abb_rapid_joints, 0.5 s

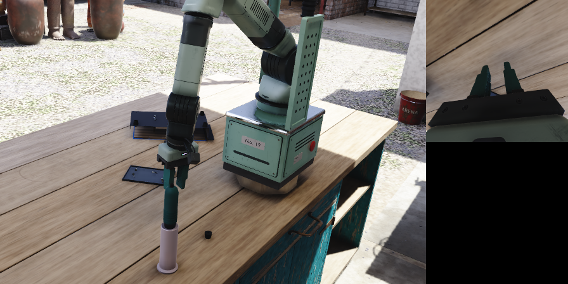R joints -70 45 13 120 -41 22 134, 87 363 856, 8 -3 -100, 29 96 -1, 29. Camera -594 1245 1478, 50 -77 -40, -82 -57 8
MoveAbsJ [-69.6,44.5,12.9,120.0,-40.6,22.0,134.3], vmax, fine, tool0;
g_MoveTo 29.2;

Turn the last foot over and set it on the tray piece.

MoveAbsJ [-99.0,51.0,4.0,114.8,-48.0,27.1,150.3], vmax, fine, tool0;
